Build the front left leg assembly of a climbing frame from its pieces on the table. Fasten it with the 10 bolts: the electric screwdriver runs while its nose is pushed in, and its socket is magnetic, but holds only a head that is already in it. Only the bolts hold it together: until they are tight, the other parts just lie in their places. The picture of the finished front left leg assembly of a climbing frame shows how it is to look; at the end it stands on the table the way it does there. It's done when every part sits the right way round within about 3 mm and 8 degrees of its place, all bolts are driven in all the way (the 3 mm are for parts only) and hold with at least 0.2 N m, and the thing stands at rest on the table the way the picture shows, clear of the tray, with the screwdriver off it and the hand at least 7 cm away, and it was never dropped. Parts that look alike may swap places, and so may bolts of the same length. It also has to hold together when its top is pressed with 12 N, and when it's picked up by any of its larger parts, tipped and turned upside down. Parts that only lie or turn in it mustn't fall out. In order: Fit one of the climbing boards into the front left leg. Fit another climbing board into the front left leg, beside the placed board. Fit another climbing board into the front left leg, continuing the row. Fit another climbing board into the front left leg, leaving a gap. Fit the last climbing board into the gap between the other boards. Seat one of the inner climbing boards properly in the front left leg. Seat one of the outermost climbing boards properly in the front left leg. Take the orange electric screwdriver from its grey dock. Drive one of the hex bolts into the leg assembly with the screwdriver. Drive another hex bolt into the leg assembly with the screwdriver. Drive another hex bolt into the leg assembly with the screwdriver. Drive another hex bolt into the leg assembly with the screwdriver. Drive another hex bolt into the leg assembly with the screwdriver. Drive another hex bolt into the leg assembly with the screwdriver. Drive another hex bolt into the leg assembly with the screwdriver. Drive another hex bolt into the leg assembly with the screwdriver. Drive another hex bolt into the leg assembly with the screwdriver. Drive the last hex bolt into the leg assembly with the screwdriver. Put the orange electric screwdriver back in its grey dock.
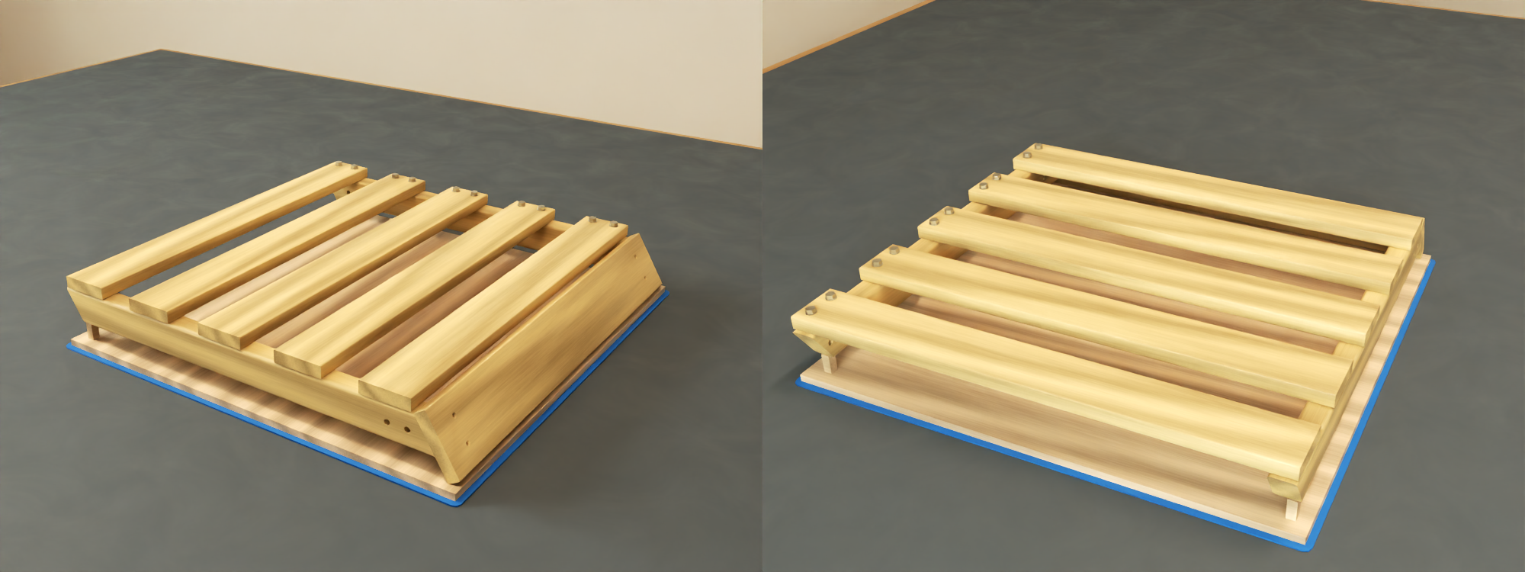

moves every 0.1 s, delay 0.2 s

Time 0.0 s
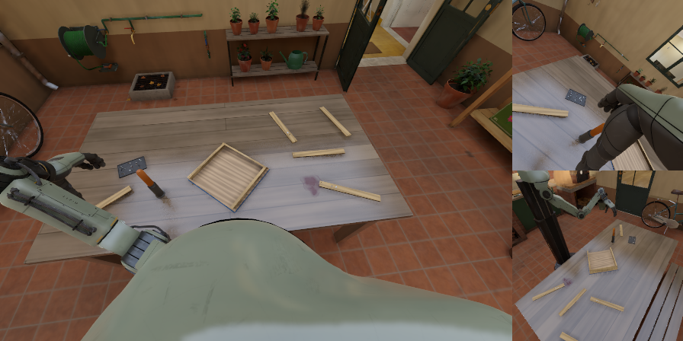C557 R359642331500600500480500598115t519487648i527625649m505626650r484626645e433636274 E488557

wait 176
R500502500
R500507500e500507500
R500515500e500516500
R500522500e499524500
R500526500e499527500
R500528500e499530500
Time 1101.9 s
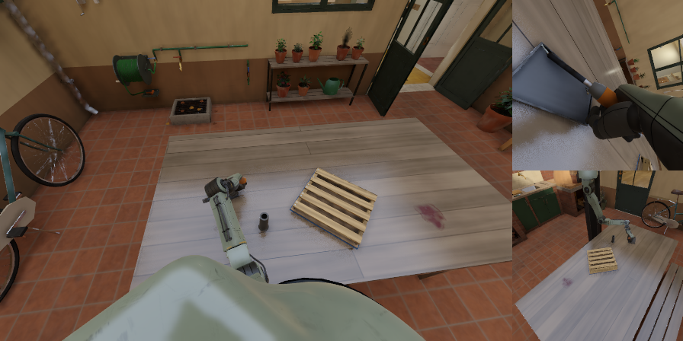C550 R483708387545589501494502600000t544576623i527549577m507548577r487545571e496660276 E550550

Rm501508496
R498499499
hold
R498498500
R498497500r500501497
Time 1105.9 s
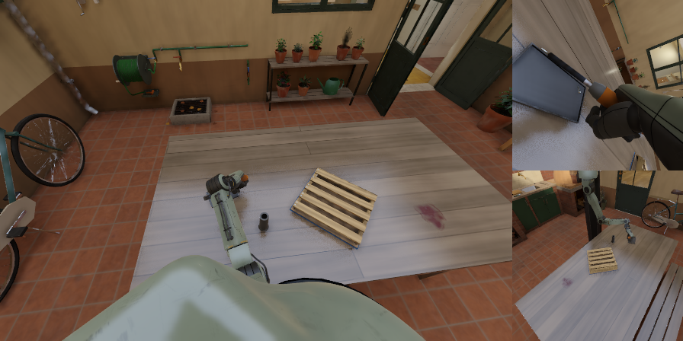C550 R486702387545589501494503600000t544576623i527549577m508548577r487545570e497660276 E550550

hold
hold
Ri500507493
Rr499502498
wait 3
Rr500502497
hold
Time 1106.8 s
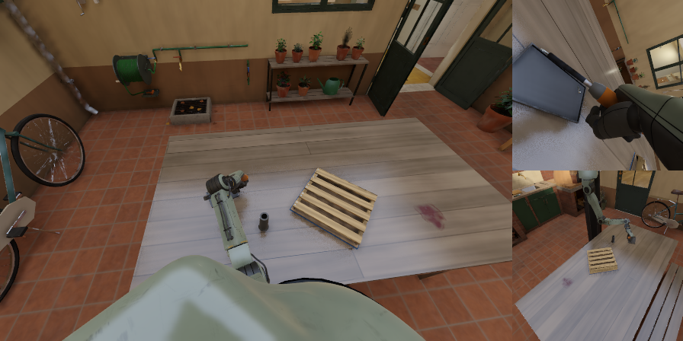C550 R486702387545589501494503600000t544576623i527549577m507548577r487545571e497660276 E550550

hold
hold
hold
Rr501502497
hold
Ri501507493
hold
hold
hold
Rr499501497
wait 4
Rr500502498
hold
Rm501507495
hold
hold
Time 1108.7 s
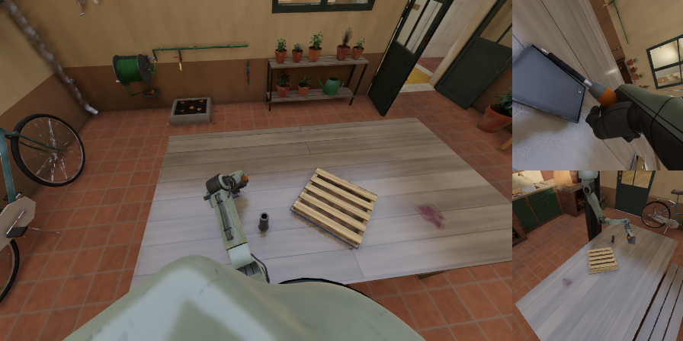C550 R486702387545589501494503600000t544576623i527549577m507548577r487545571e497660276 E550550

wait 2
Rm500508495
hold
Ri501508494
Rm499508496
hold
R502498500501500500500
R506496501501500499500
R512493501500499497500i501507493m500507495r500501497
R521488502501498495500
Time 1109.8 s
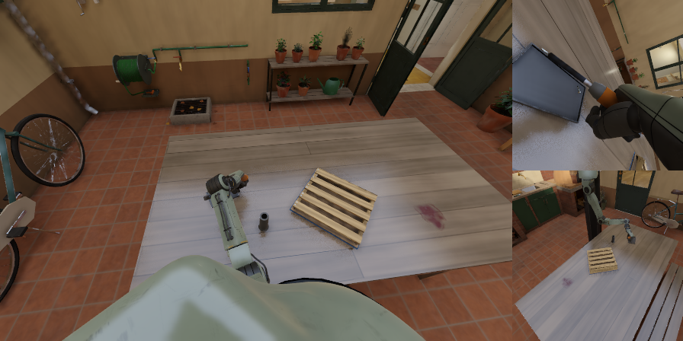C550 R486702387546589501494502600000t544576623i527550578m507549578r487545571e497660276 E550550

R530483504501498493500
R537479506502498491500
R541477506502498489500
R541476506502498488500
R540475507502498488500
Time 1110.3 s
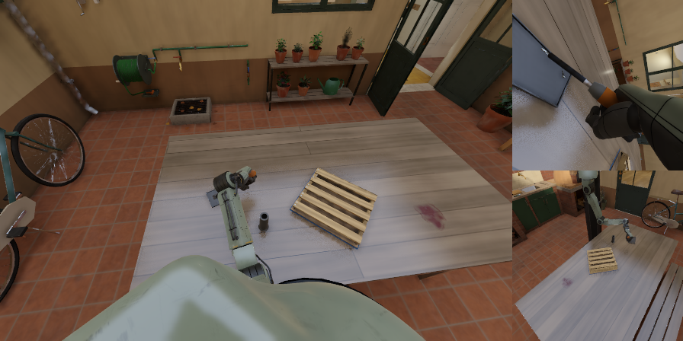C550 R502694390557582505490501600000t544576623i527549577m507548577r487545571e501661276 E550550

R540476507502498488500
R540478507502498488500i500507493
R541480508502498488500
R542480508502498488500
R542480508502497488500
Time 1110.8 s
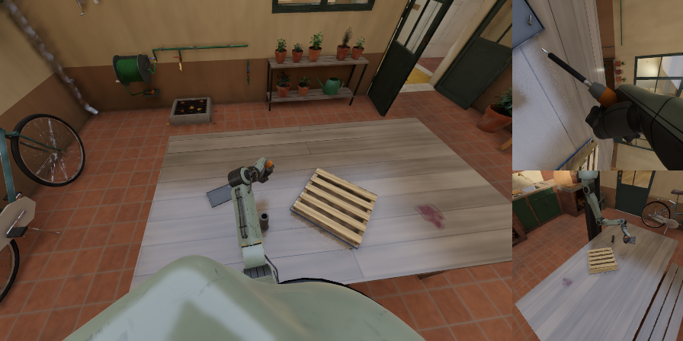C550 R523681394573568509487500599000t544576623i527549577m507548577r487545571e505661276 E550550

R543479507502497488500
R543479507502497488500
R543480507502497487500r500502498
R544481506502497487500
R544481506502497487500i501507493
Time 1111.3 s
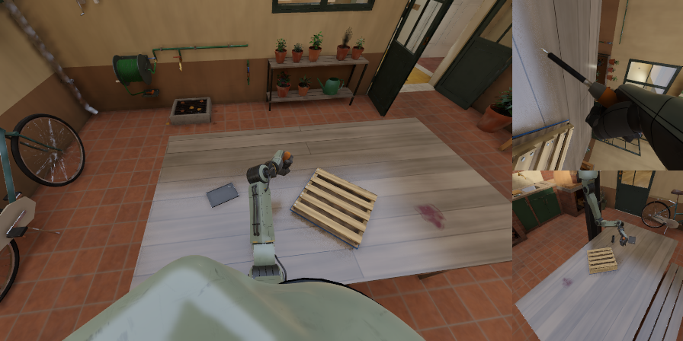C550 R550668399587547516482501598000t544576623i527549577m507548577r487545571e511661277 E550550

R544481506503497487500
R543481507503497486500
R544481507502497486500
R542483507502497487500
R537488506502497488500
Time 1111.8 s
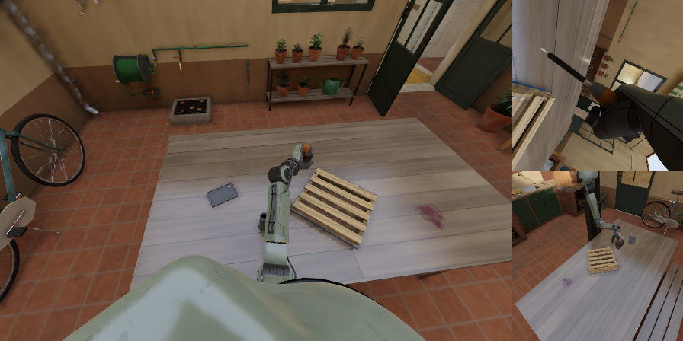C550 R572658403595525521478503597000t544576623i527549577m507548577r487545571e516661278 E550550

R528494504502497490500
R519500502502498494500
R510505501501499497500
R503507500
R500505500
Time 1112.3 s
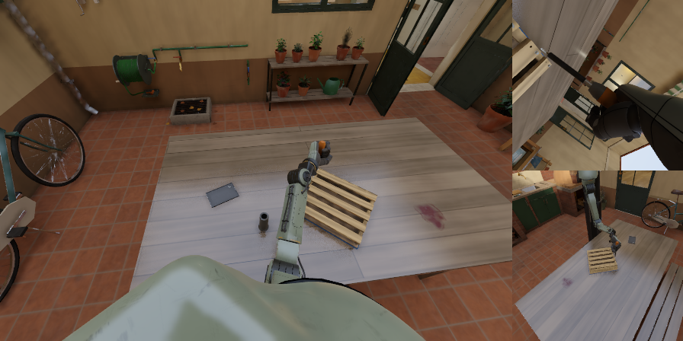C550 R590652406597504526474505597000t544576623i527549577m507548577r487545571e522660279 E550550

R500503500
hold
R501501499
Rr500501497
hold
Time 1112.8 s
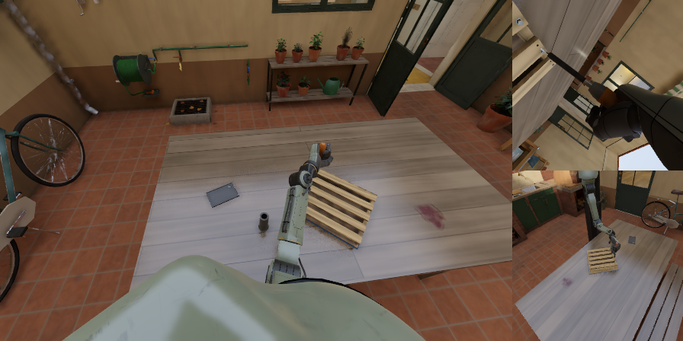C550 R591655406597503526474505596000t544576623i527549577m507548577r487545571e522660279 E550550

hold
hold
hold
hold
hold
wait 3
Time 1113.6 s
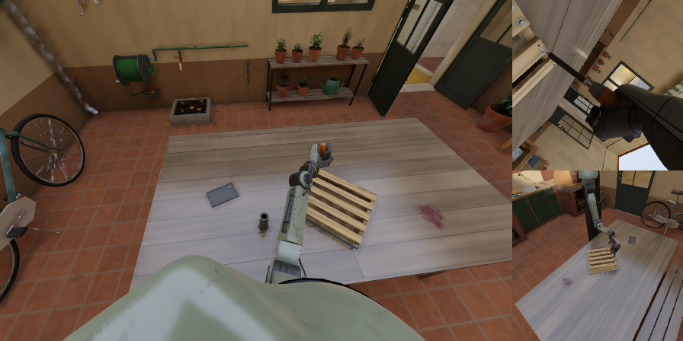C550 R591655406597503526474505596000t544576623i527549577m507548577r487545571e522660278 E550550

hold
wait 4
Rr500502498
hold
hold
Rm500508495
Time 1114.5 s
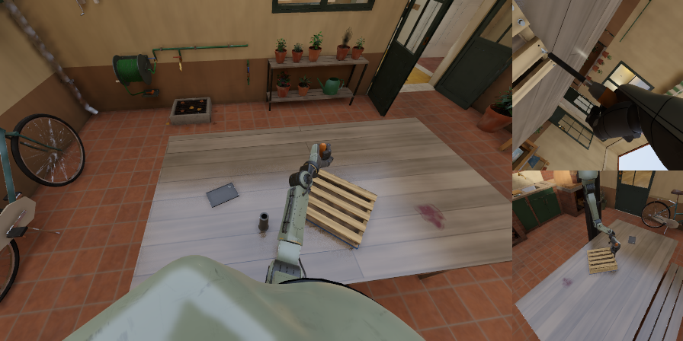C550 R591655406597503526474505596000t544576623i527549577m507548577r487545571e522660278 E550550

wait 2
R499500500i501507492
R499502500
R500502500
R500501500
R500501500r499502498
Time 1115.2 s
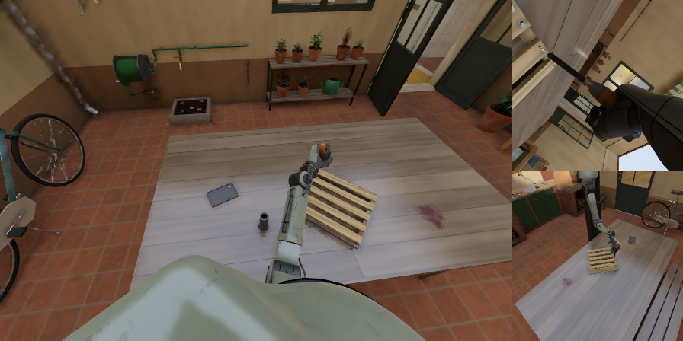C550 R591656406597503526474505596000t544576623i527549577m507548577r487545571e522660278 E550550

R500502500
R500502500
R500501500
R500501500
R500500501i500507493r500501497
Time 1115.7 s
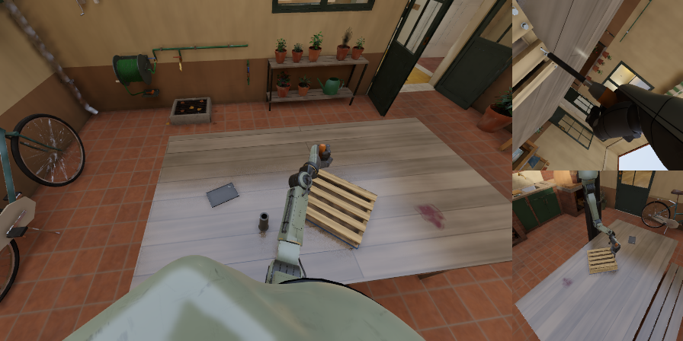C550 R591657406597503526474505596000t544576623i527549577m507548577r486545571e522660278 E550550

hold
R499500499
Rm500508496
R501500498
hold
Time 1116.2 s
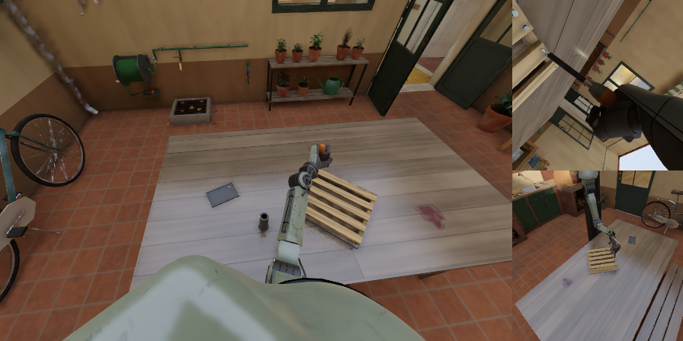C550 R591657406597503526474505596000t544576623i527549577m507548577r486545570e522660278 E550550

R502499500i501507493
R502499501
R501499502r501502498
R500500502
R498500501
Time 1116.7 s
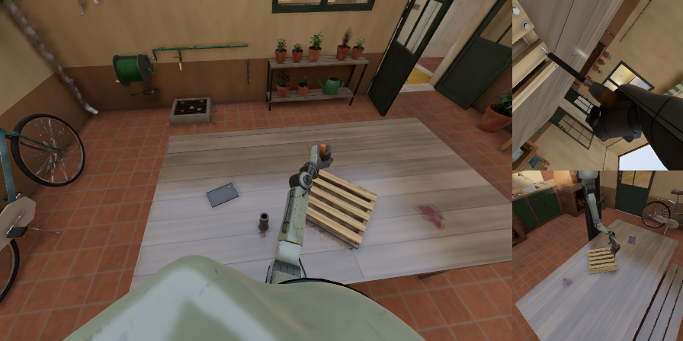C550 R592657407597503526474505596000t544576623i527549577m507548577r486545571e522660279 E550550

R498499500
R498499498
R499499497
R501500497r499501497
R503500499
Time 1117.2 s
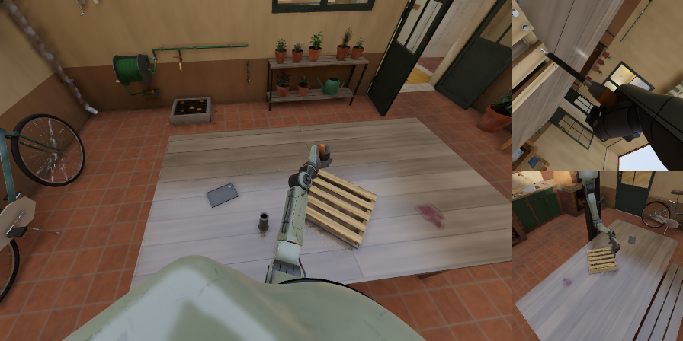C550 R591657406596503526474505596000t544576623i527549577m507548577r487545571e522660278 E550550

R503500500
R501500501m500508495
R498501500
hold
R499500500r500501498
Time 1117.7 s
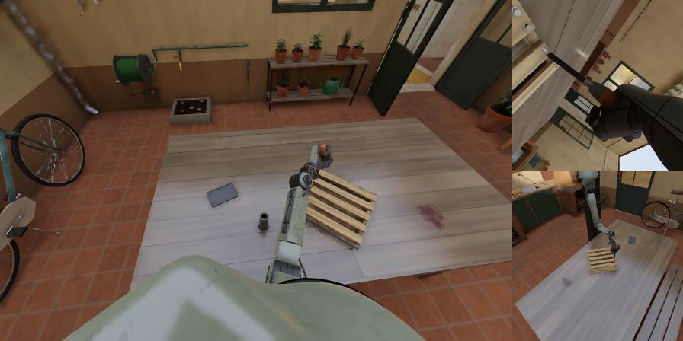C550 R591658406597503526474505596000t544576623i527549577m507548577r486545571e522660278 E550550

hold
hold
hold
hold
hold
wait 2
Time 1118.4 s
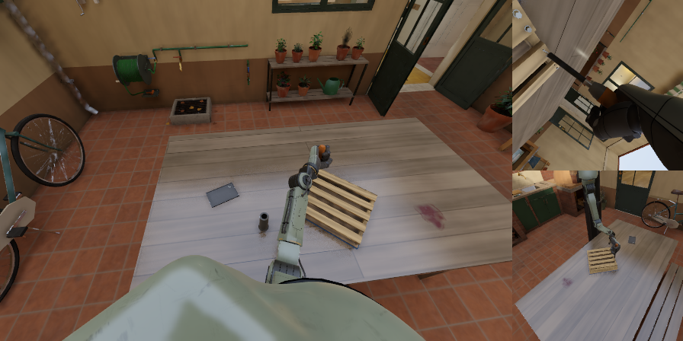C550 R591658406597503526474505596000t544576623i527549577m507548577r486545571e522660278 E550550

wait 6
Rr501502498
hold
hold
hold
hold
Rr499501498
hold
hold
Rm499508495
hold
Ri501508494
hold
hold
hold
Rr500502497
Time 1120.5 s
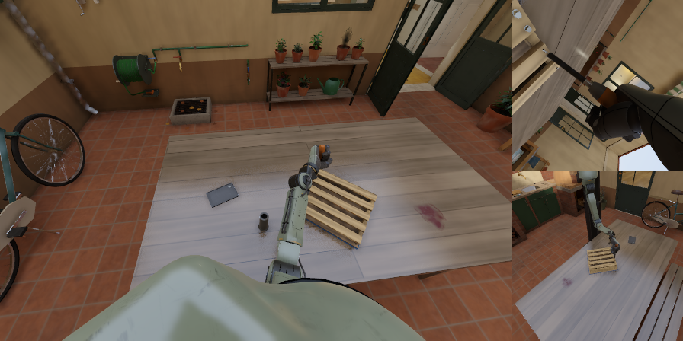C550 R591658406597503526474505596000t544576623i527549578m507548577r487545571e522660278 E550550

Ri501507493
hold
Rm500507495
hold
hold
hold
Rm500508495
hold
hold
hold
Rr500501497
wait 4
R500500500m500508496
R500501500
R499502500
R499502500r500502498
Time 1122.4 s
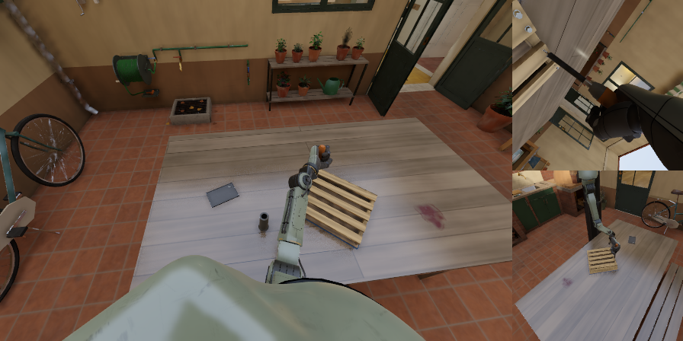C550 R591658406597503526474505596000t544576623i527549577m507548577r487545570e522660278 E550550

R499502500i500507493
hold
R500501499
hold
R501500500
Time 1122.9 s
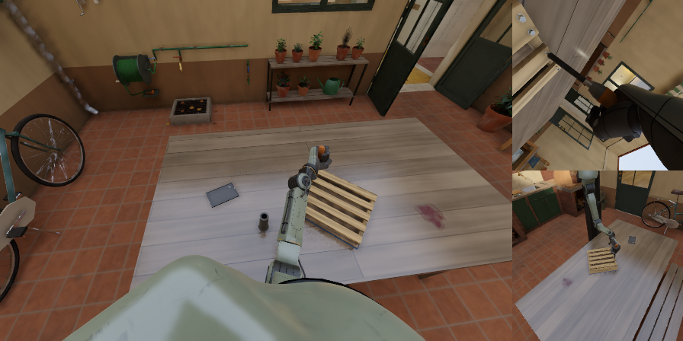C550 R591659406597502526474505596000t544576623i527549577m507549577r487545571e522660278 E550550

R502500501
Ri501507493
R500501500r500501497
Rm500507495
R500501498
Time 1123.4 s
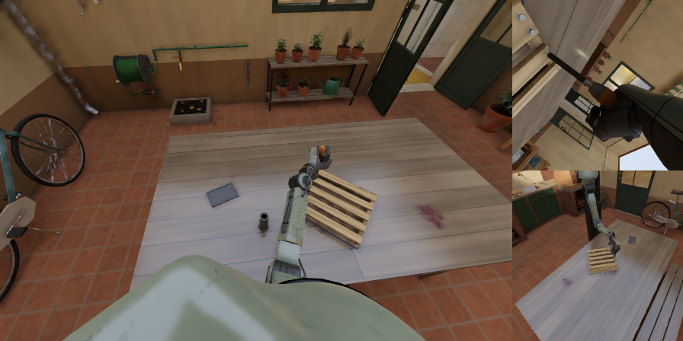C550 R591659407597503526474505596000t544576623i527549577m507549577r487545571e522660279 E550550

hold
R501501500
R501501501
R501503501
R501504501
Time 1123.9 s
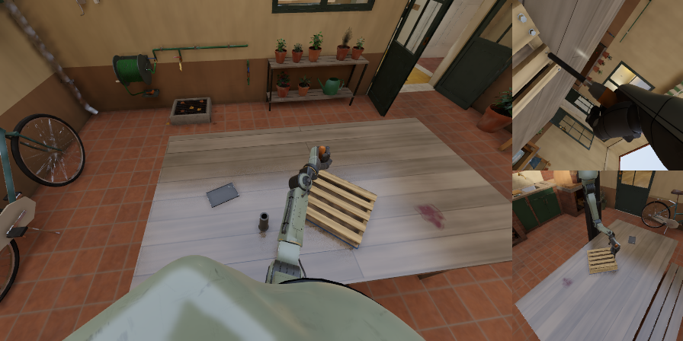C550 R591659407596504526474505596000t544576623i527549577m507548577r487545571e522660278 E550550

R501504501
R501504500
hold
hold
R500503499
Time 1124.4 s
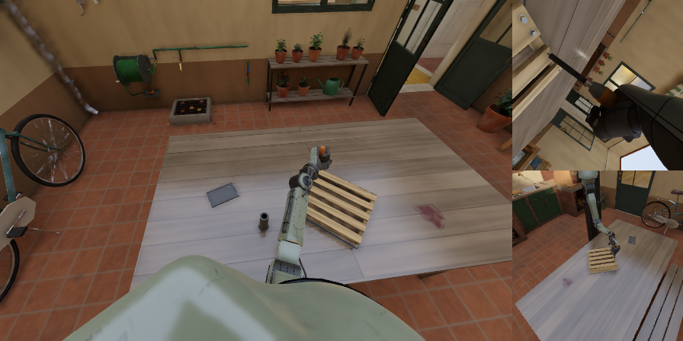C550 R592660407596504526474505596000t544576623i527549577m507548577r487545571e523660279 E550550

hold
Rr499501498
R500504500
hold
hold
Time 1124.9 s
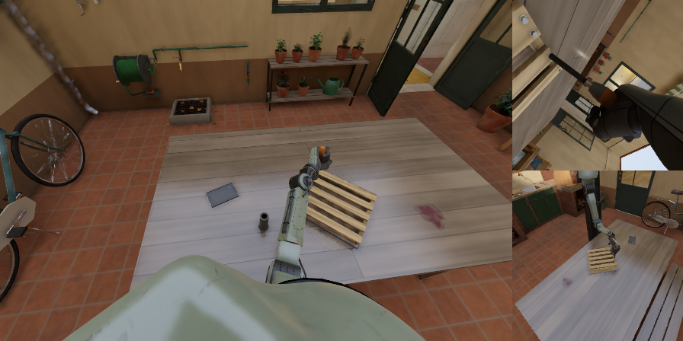C550 R592660407596504526474505596000t544576623i527549577m507548577r486545571e523660279 E550550

R500503500r500502498
Rm500508496
Rr501502498
hold
R500504499
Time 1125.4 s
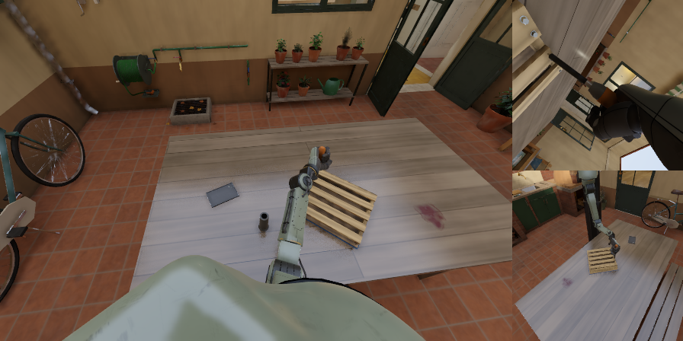C550 R592661407596504526474505596000t544576623i527549577m507548577r486545571e523660279 E550550

hold
hold
hold
hold
Rr500501497
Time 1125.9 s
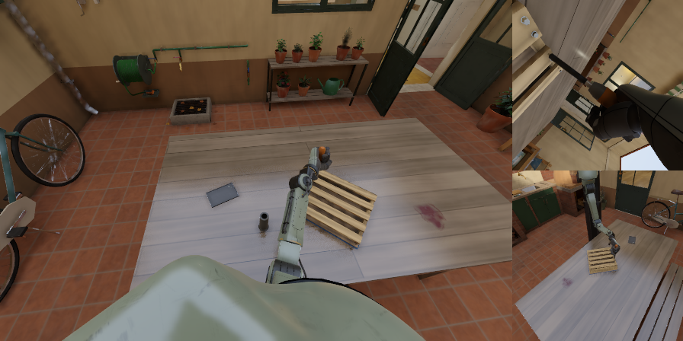C550 R592661407596504526474505596000t544576623i527549577m507549577r487545571e523660279 E550550

hold
R500504500
hold
Rm500507495
Ri501507493
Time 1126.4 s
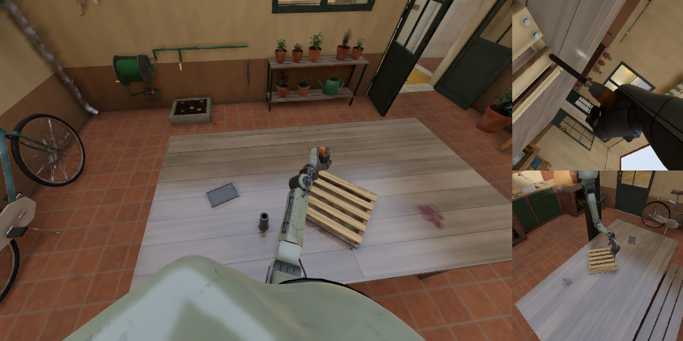C550 R592661407596504526474505596000t544576623i527549577m507548577r487545571e523660279 E550550

hold
hold
R500504499
Rr499501498
hold
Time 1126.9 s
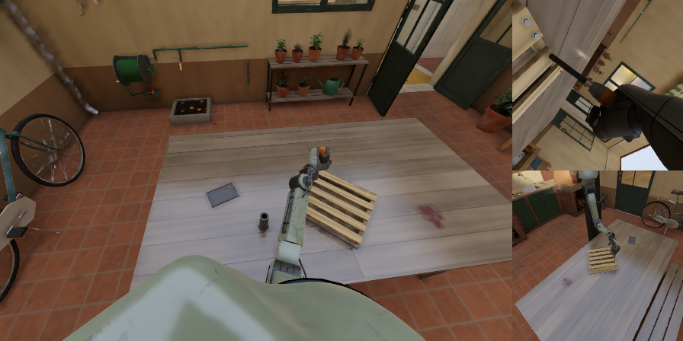C550 R592661407596504526473505596000t544576623i527549577m507548577r487545571e523660279 E550550

hold
R500504500
hold
hold
hold
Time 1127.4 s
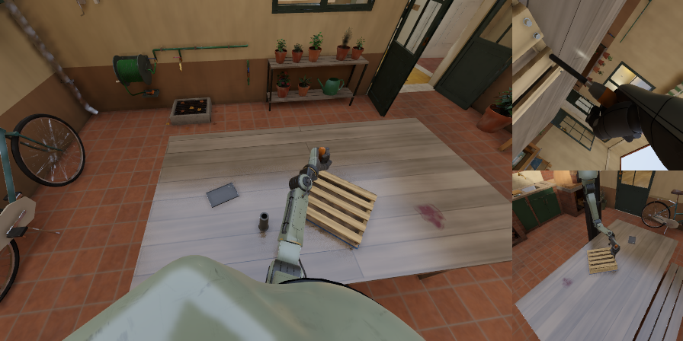C550 R592662407596504526474505596000t544576623i527549577m507548577r486545571e523660279 E550550

Rr501501498
hold
hold
hold
Rm501508496
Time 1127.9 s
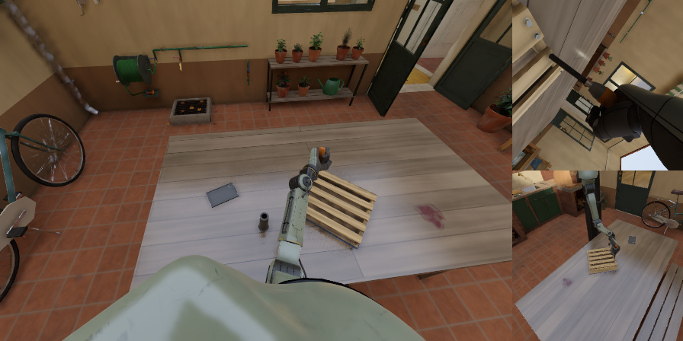C550 R592662407596504526473505596000t544576623i527549577m507548577r487545571e523660279 E550550

hold
hold
R500504499
Rm500508495
R501504500
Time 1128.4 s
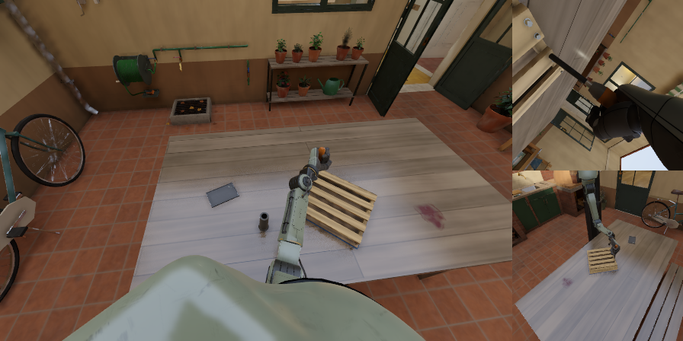C550 R592662407596504526473505596000t544576623i527549577m508548577r487545571e523660279 E550550

hold
R500504500r499502497
Rm499508495
hold
hold
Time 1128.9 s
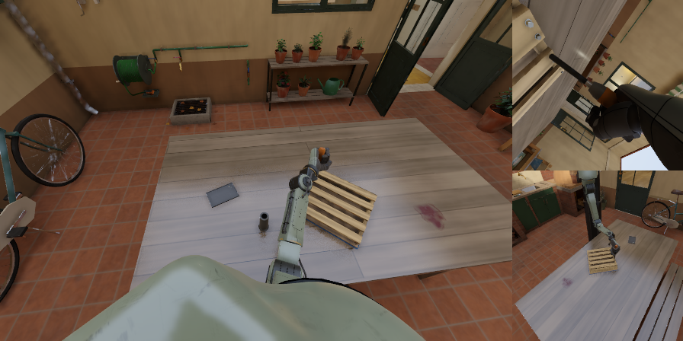C550 R592662407596505526473505596000t544576623i527549577m507548577r487545571e523660279 E550550

Rr500501497
hold
Ri501508494
hold
hold
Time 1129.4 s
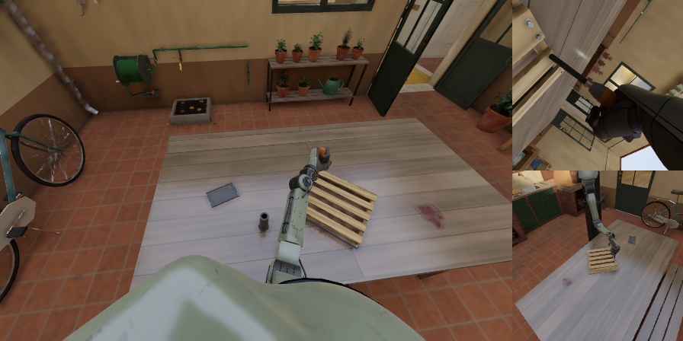C550 R592662407596505526473505596000t544576623i527549577m507548577r486545571e523660279 E550550

hold
Rr501501497
Rm501508495
hold
hold
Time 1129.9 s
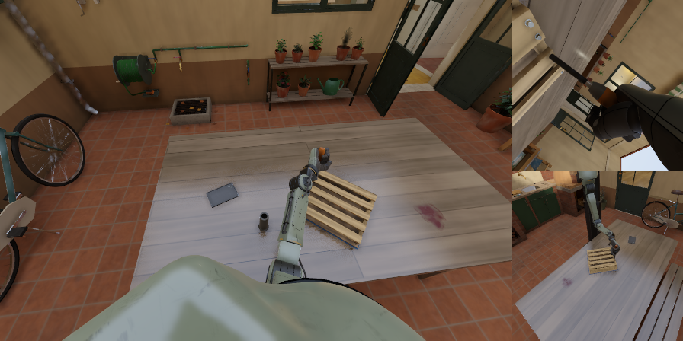C550 R592662407596505526473505596000t544576623i527549578m507548577r487545571e523660279 E550550

hold
hold
Ri501507493
hold
Rr499501497
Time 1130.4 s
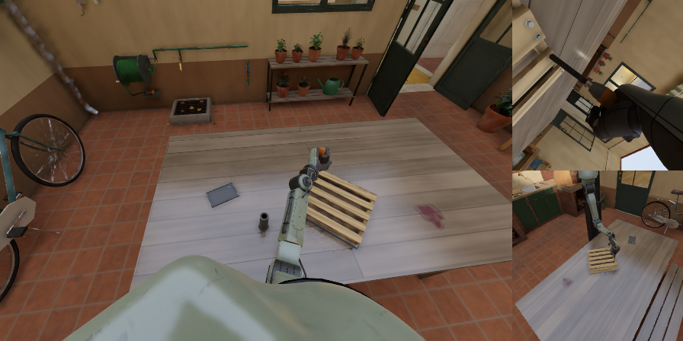C550 R592662407596505526473505596000t544576623i527549578m507548577r487545571e523660279 E550550

hold
Rm499508496
hold
hold
hold
